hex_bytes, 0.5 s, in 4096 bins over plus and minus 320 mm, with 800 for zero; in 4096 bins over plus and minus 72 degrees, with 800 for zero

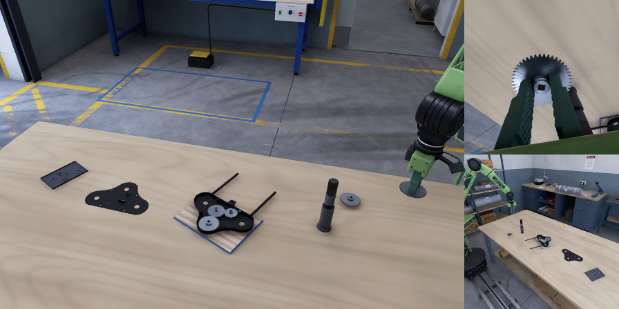R 506 684 782, 0 100 0, -63 0 -78, 21. Base. Camera 923, 0 59 81, 100 0 0

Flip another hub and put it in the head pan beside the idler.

800800800800800800DE9AA35C97FE
